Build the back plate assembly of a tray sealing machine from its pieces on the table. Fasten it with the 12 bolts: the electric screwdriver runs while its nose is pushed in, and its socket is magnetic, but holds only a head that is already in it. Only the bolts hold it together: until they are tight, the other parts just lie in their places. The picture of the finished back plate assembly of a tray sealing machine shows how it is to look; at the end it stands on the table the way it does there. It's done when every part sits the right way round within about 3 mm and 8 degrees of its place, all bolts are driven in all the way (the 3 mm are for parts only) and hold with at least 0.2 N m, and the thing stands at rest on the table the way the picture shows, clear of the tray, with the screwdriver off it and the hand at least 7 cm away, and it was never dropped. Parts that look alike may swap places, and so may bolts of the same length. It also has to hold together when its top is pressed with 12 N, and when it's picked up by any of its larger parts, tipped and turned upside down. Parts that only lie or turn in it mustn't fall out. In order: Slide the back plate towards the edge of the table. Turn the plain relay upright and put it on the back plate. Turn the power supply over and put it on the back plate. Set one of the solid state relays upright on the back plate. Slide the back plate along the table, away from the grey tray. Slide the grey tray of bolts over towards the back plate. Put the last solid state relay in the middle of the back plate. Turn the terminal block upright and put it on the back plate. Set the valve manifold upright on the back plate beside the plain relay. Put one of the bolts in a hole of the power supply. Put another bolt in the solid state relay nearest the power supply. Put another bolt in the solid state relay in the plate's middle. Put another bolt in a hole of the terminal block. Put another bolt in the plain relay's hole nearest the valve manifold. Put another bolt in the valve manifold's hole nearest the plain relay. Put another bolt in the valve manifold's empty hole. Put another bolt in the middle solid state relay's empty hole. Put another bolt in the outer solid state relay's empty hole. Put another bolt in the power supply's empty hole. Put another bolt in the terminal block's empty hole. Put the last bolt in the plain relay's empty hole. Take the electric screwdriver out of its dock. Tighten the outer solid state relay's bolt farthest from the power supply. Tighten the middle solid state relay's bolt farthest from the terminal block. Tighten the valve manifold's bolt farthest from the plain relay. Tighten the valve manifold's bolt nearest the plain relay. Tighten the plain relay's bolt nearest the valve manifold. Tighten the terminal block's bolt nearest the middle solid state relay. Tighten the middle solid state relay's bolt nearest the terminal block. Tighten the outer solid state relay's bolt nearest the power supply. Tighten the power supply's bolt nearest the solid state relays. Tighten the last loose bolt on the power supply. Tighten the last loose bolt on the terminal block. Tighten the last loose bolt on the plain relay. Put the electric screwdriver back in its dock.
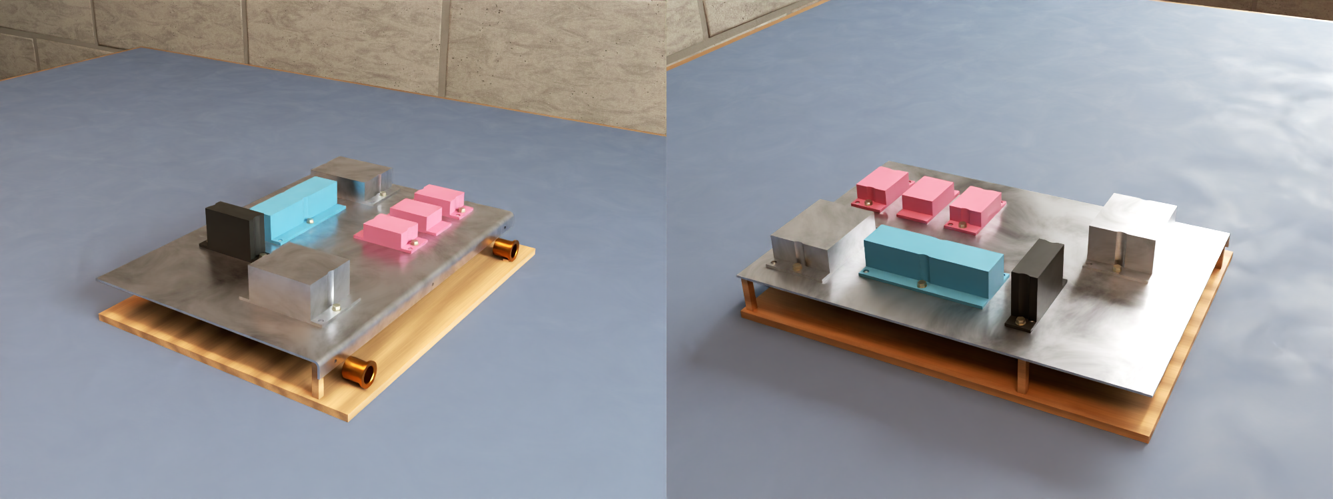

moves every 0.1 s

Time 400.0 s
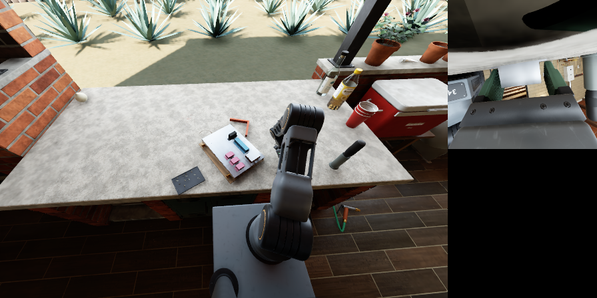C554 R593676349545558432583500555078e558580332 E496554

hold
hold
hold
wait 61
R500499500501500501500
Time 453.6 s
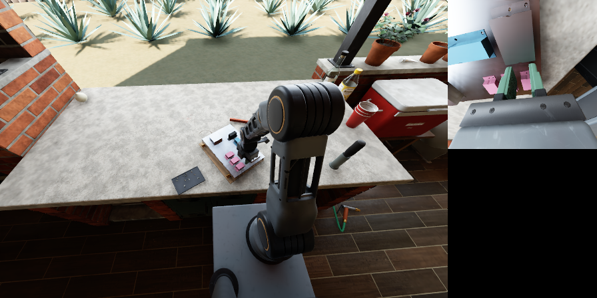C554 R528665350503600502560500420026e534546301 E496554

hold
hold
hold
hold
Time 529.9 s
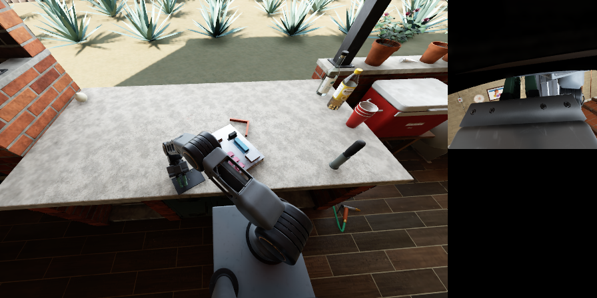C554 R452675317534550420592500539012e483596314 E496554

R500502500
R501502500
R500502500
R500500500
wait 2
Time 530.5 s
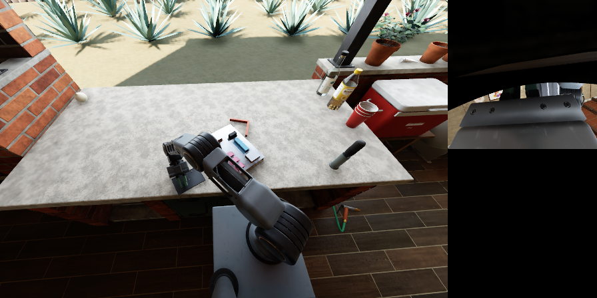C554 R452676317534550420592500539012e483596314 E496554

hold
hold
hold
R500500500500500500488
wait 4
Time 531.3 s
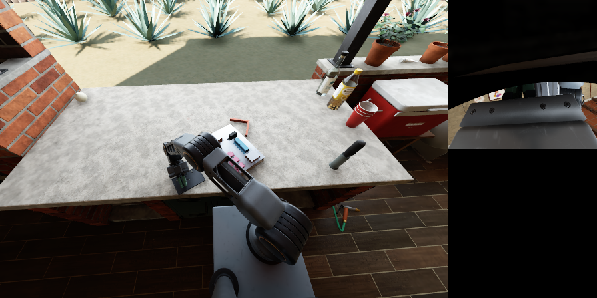C554 R452676317534550420592500539006e483596314 E496554

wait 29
R501498500
R502495501500501500500
R506491504502503501500
R511488508505507502500
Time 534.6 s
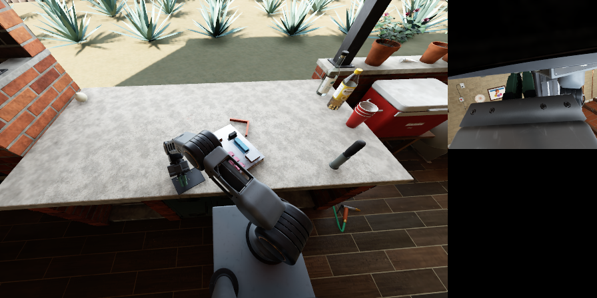C554 R453674318532551420593500537006e485593314 E496554

R519485514509511503500
R526483520512515503500
R531483524514517503500
R533485525515518502500
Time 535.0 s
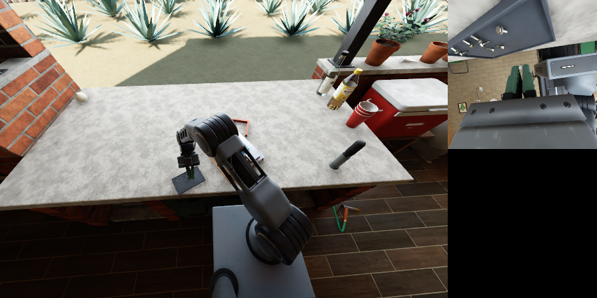C554 R463667326512565425599500517006e496576316 E496554

R533485525515518501500
R532484525515518500500
R532485525515518499500
R532487525515519498500
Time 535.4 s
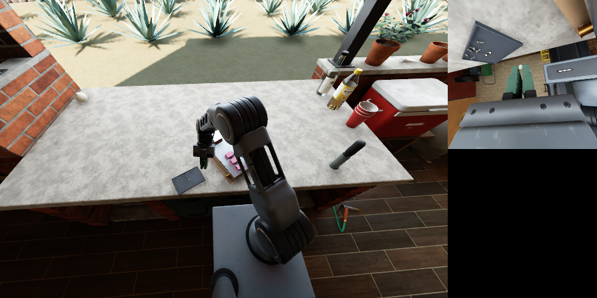C554 R478660337493580441599500489006e511562314 E496554

R532492526515519496500
R532497527515519495500
R532501528515519494500
R533505527515519493500
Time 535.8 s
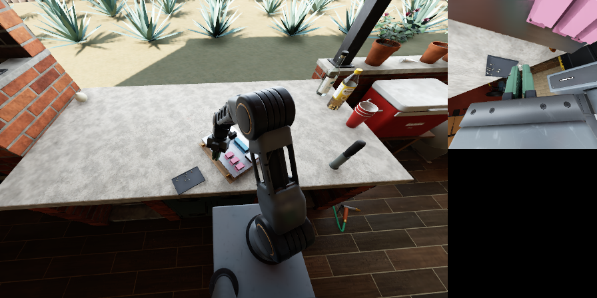C554 R492659349484592464592500460006e522554310 E496554

R533508528515520492500
R533509529514520491500
R533510529513519490500
R532510529512519489500
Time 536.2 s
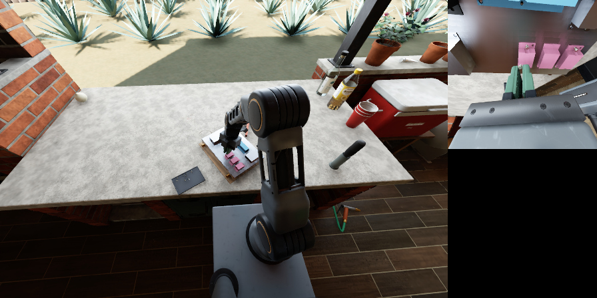C554 R504662360488598486578500438006e527553310 E496554

R528510525510517489500
R522511520508514491500
R515509514505509494500
R508507507502504496500
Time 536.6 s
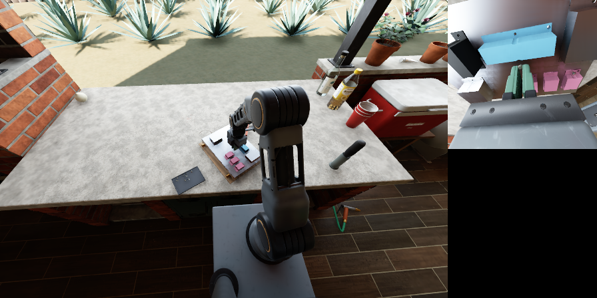C554 R516666370500600501561501421006e529555313 E496554

R503505503501502498500
hold
hold
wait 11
R501501500
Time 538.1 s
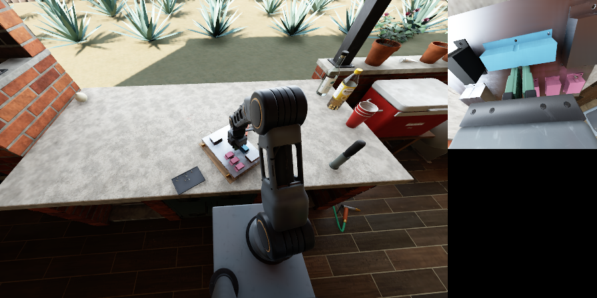C554 R517668371503600502559500419006e528556314 E496554

R502502500
R502503501
R501503501
R501503500
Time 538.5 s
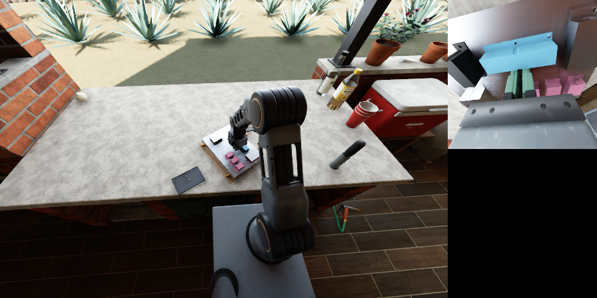C554 R517669372503600502559500419006e529557315 E496554

R500502500
R500502500
R500502500
R500502500
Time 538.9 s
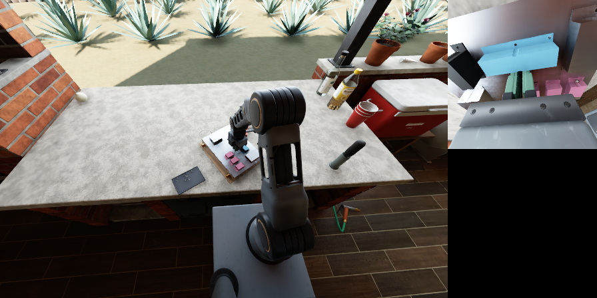C554 R517670372503600502559500419006e529557315 E496554

R500501500
R500501500
R500500500
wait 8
R500501500
hold
R500502500
hold
R500502499
hold
R501501500
hold
hold
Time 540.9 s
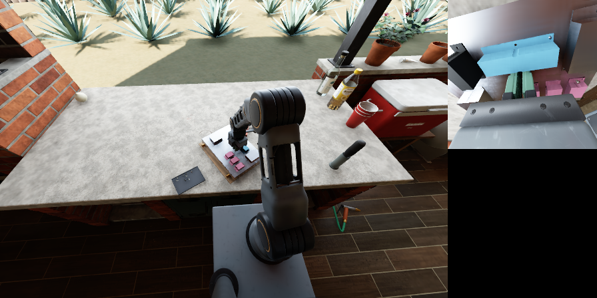C554 R517670372503600502559500419006e529557315 E496554

R500502501
hold
R499501500
hold
R500501499
hold
R501501499
hold
R501502500
R501501501
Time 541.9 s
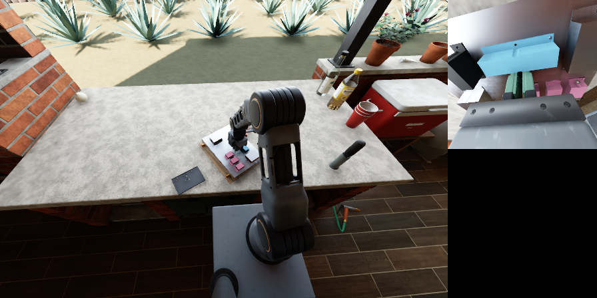C554 R517670372503600503559501419006e529557315 E496554

R500501501
hold
R499502500
R499501499
hold
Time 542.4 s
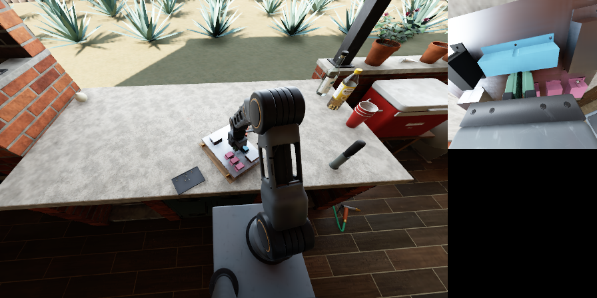C554 R517670372503600502559500419006e528557315 E496554

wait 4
R499501499500500500514
R499501499500500500505
hold
hold
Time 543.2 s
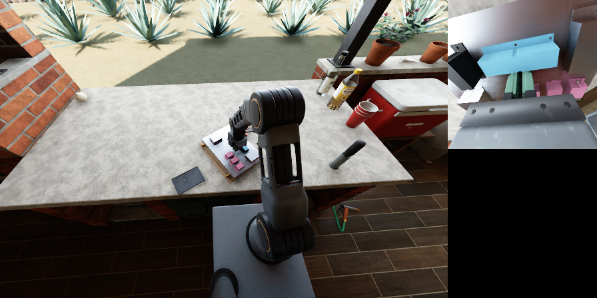C554 R517670372503600503559501419006e528557315 E496554

hold
hold
hold
R500499500
R500497500500500500515
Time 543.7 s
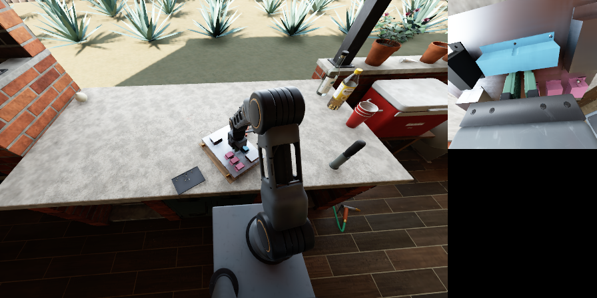C554 R517670371503600502559500419011e528557315 E496554

R500495500
R499493500
R499493499
R499495499
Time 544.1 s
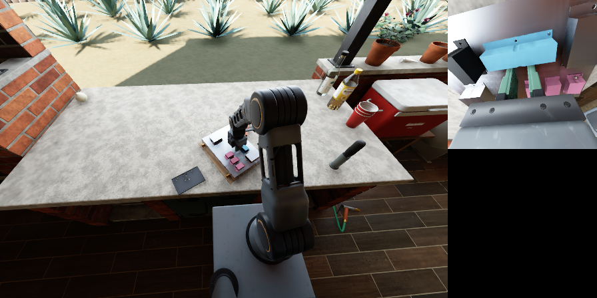C554 R517668371503600503559500419026e528556314 E496554

R500497500
hold
hold
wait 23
R499498500
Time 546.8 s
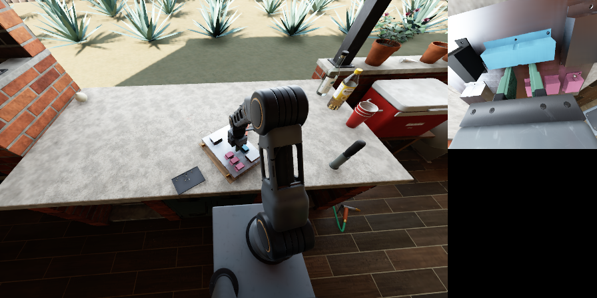C554 R517667371503600502559500419026e529555313 E496554

R497495498499501501500
R492493495498503503500
R486493492496506506508
R477493487494509509500
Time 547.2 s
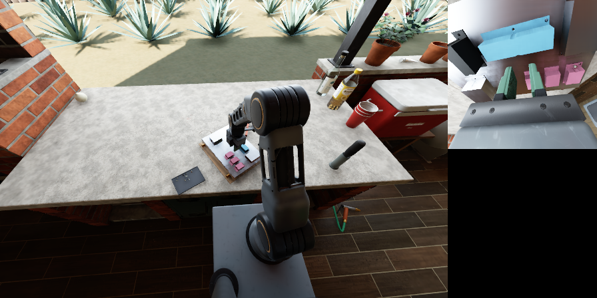C554 R513664369498600499555500417026e528554312 E496554

R471494483493511512500
R467496480493513514500
R465497479493514516500
R464498479493515517500
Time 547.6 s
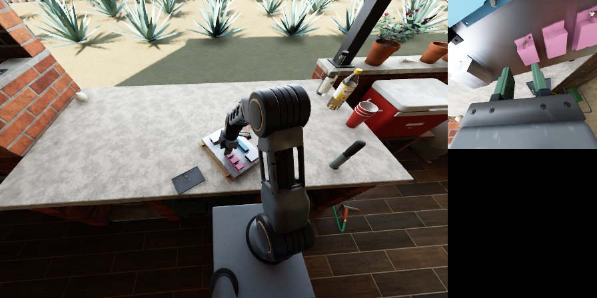C554 R501662362481598492541500409034e527552309 E496554

R464499479494515517500
R464500479495514517500
R465501479496514518500
R466503479497514518500
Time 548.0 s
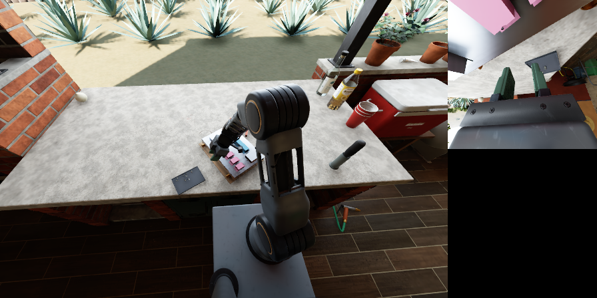C554 R484662351452587491517500402034e525551307 E496554

R467505479498514517500
R468507478499514516500
R470508479500514516500
R470508480501514517500
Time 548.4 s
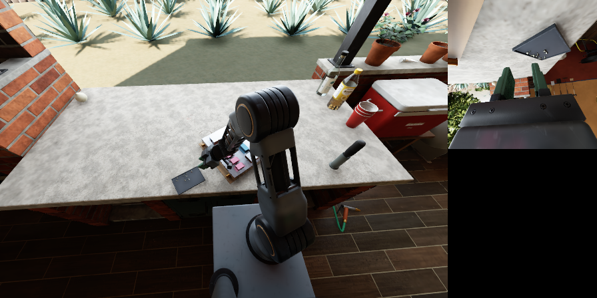C554 R470665342432573502496500400034e520553307 E496554

R470509480502514517500
R471510479503514516500
R473510480503513514500
R478511484503510512500
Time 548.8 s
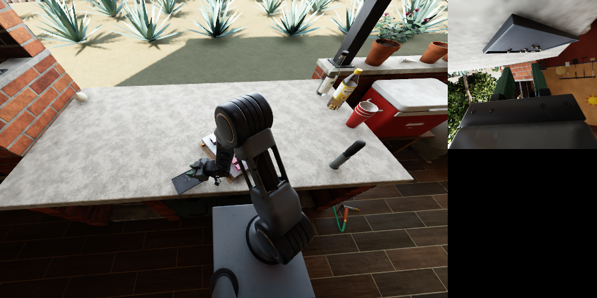C554 R457668334419555520476500403034e509559308 E496554

R485511488503507509500
R492508492502505505500
R496505496
R499503499
